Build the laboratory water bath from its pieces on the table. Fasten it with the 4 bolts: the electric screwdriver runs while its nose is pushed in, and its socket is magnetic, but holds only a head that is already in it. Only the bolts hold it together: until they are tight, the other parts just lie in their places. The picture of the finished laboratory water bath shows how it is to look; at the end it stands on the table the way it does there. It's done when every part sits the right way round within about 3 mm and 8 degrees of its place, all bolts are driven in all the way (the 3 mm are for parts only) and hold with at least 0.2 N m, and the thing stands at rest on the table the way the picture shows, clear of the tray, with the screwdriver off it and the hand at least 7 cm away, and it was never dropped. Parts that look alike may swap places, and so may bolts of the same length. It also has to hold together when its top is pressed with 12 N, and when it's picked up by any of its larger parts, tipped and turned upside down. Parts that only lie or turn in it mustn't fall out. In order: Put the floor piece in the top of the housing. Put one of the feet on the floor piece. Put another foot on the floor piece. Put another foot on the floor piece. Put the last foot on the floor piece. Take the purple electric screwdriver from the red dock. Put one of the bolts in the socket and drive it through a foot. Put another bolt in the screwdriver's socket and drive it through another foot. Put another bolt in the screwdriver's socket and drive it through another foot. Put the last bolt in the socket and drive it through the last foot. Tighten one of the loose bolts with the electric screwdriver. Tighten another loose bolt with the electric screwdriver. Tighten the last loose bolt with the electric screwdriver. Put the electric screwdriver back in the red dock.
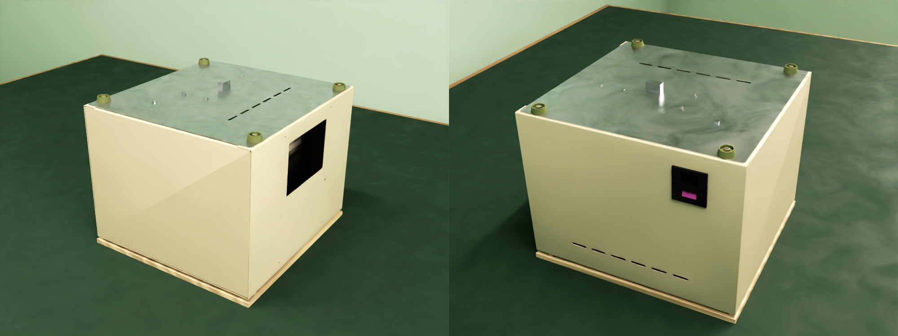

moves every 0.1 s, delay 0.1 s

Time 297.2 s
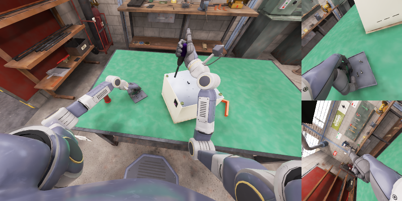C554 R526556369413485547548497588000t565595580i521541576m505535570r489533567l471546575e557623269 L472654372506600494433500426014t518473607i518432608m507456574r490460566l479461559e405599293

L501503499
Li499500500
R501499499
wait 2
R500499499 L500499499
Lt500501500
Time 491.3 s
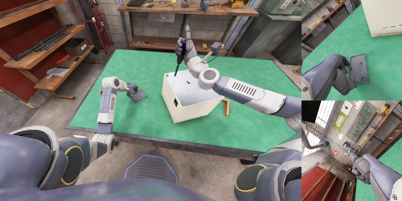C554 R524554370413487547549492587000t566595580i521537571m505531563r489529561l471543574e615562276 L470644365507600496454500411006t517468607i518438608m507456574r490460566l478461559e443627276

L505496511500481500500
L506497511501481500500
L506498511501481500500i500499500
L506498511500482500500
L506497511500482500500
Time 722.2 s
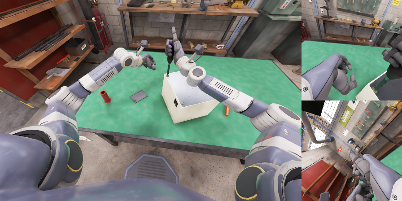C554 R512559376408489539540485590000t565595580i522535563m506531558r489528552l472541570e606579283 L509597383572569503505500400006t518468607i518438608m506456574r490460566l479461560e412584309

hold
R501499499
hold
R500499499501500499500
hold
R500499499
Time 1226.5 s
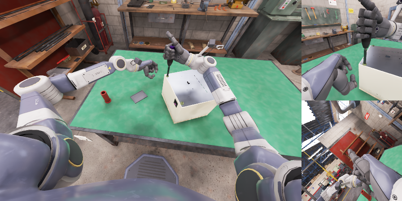C554 R513561362408488462465481592000t565595580i522534563m506531558r489527552l472540570e590597287 L508603371560579489453524415006t518468606i518438608m506457574r490460566l479461559e402568307

hold
hold
hold
hold
hold
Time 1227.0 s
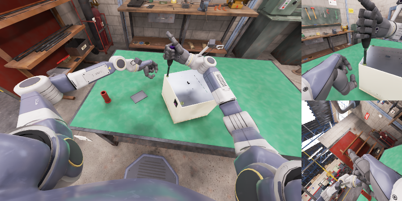C554 R513561362408488462465481592000t565595580i522534563m506531558r489527552l472540570e590597287 L508603371560579489453524415006t518468606i518438608m506457574r490460566l479461559e402568307

hold
hold
hold
hold
hold
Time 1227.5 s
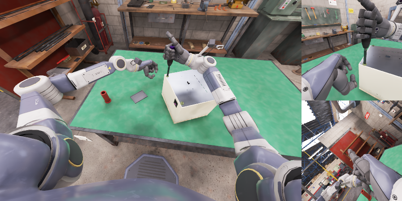C554 R513561362408488461464481591000t565595580i522534563m506531558r489527552l472540569e590596287 L508603371560579489453524415006t518468606i518438608m506457574r490460566l479461559e402568307

hold
hold
hold
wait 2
R500502500
R500499500
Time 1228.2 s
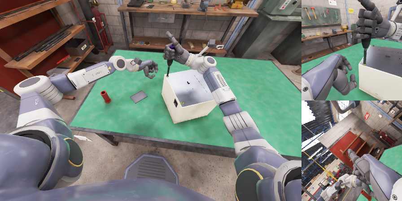C554 R513561362408488462465481592000t565595580i522534563m506531558r489527552l472540570e590597287 L508603371560579489453524415006t518468606i518438608m506457574r490460566l479461559e402568307

R500496499
R500494499
R500491499
R500488498
R500489498
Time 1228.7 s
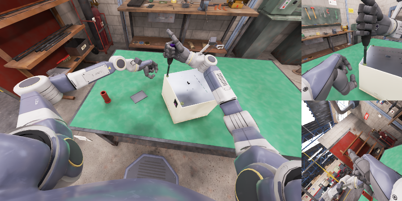C555 R513558362408487463465482592000t565595580i522534563m506531558r489527552l472540570e590596286 L508603370560579489453524415006t518468606i518438608m506457574r490460566l479461559e402568306

R500490498
R500491499e496499504
R500491499
hold
R500497498
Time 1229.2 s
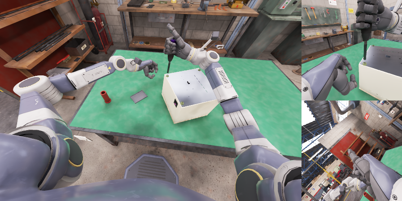C555 R513554363408487463465482592000t565595580i522534563m506531558r489527552l472540570e590595288 L508603370560579489453524415006t518468606i518438608m506457574r490460566l479461559e402568307

hold
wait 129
R500497498
R500490498
R500480499
R500470499
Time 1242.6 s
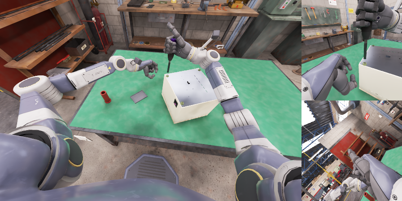C555 R513552362408487463465482592000t565595580i522534563m506531558r489527552l472540570e590594288 L508603370560579489453524415006t518468606i518438608m506457574r490460566l479461559e402568307

R499464499
R499464498
R500469498
R501477498
R501484498
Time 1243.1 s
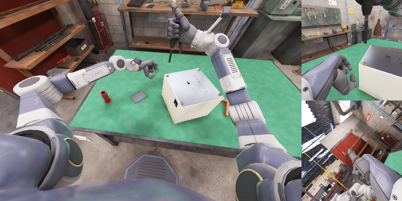C554 R512535363408487462465482592000t565595580i522534563m506531558r489527552l472540570e591585293 L508603370560579489453524415006t518468606i518438608m506457574r490460566l479461559e402568307

R501491498
hold
hold
hold
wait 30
L501498498500499499500
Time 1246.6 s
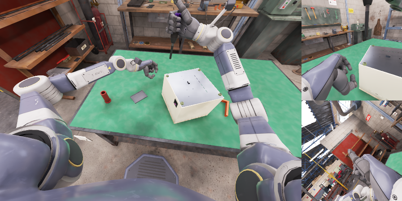C555 R513531362408487463465482592000t565595580i522534563m506531558r489527552l472540570e592583294 L508603370560579489453524415006t518468606i518438608m506457574r490460566l479461559e402568307

L502496497497498497500e501498501
L504493496493496493500
L505489496490495489500e500501500
L507486495487493486500
L507482495483491483500e498502498
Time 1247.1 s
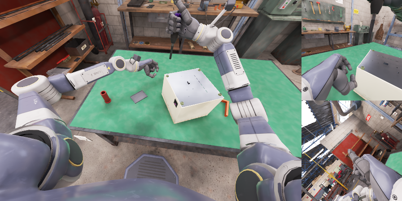C554 R513531362408487463465482592000t565595580i522534563m506531558r489527552l472540570e592583294 L510599369570569485461519410006t518468606i518438608m506457574r490460566l479461559e401567306

L507478495480490479500e498503497
L506476496476489476500
L504474498472487474500e497504497
L500472501469486471500e496502496
L496471504465486468500
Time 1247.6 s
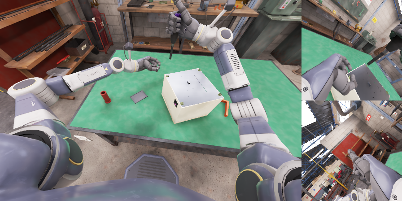C554 R513532362408487463465482592000t565595580i522534563m506531558r489527552l472540570e592583294 L514585368595524481484486402006t518468606i518438608m506457574r490460566l479461559e399568304

L492473508462485466500
L487476511459485465500
L482481514456485463500
L478488516454484462500
L474497517452484461500
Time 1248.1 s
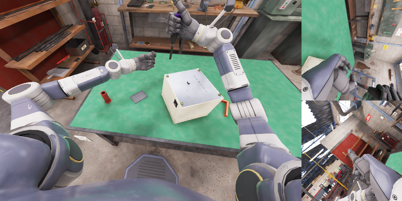C554 R513532362408487463465482592000t565595580i522534563m506531558r489527552l472540570e592584293 L507570376588457519480428434006t518468606i518438608m506457574r490460566l479461559e396570301

L471506516450483459500
L471515512449482458500
L471525508449482459500
L471532502449481459500
L469535497449478459500
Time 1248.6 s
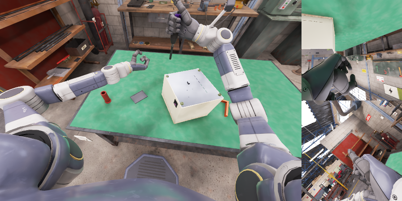C554 R513532362408487463465482592000t565595580i522534563m506531558r489527552l472540570e592583294 L489579386532463587430429496006t518468606i518438608m506457574r490460566l479461559e392570297

L463534493451474459500
L451529491454469460500
L439521487458464462500
L433512482463463467500
L435505476469465471500
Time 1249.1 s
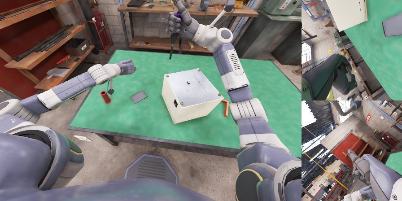C554 R513532362408487463465482592000t565595580i522534563m506531558r489527552l472540570e592583293 L460597382478544587402493479006t518468606i518438608m506457574r490460566l479461559e386575286

L441501470473467474500e489511471
Re502498501 L450500465475470477500e492513472
L459499461477474479500e495510474
L467496460480478480500
L474496461482481482500e497508477
